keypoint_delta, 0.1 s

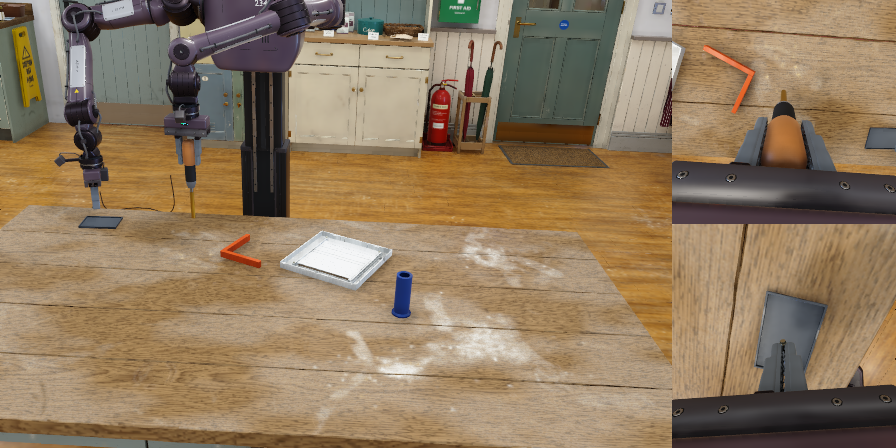R -712 797 1802, 2 100 -7, -31 7 95, 2. L -374 578 1625, 0 100 1, -100 0 6, 35. Base. Camera 862, 2 42 91, 100 -4 0

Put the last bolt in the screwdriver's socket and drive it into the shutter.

R517498485513496484506499471 L500499500510501499490500500 B500500500
